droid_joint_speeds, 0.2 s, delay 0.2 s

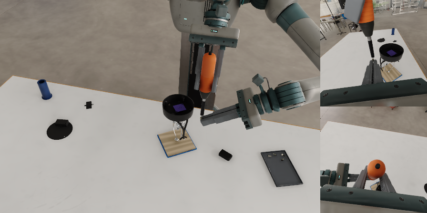R joints 112 6 -94 98 -103 86 -87, 650 90 1129, 57 0 -82, 0 -100 0, 36. L joints 55 47 -53 102 -72 53 -44, 636 102 981, 16 -87 -47, -98 -18 0, 2. Torso joints 686. Base. Camera 1274 125 1626, -71 -19 -68, -26 97 -1

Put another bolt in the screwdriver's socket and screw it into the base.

[0.00, 0.00, 0.00, 0.00, 0.00, 0.00, 0.00, 0.79, 0.04, 0.02, 0.01, 0.04, 0.01, 0.02, 0.06, 0.96, 0.000, 0.000, 0.000, 0.00]
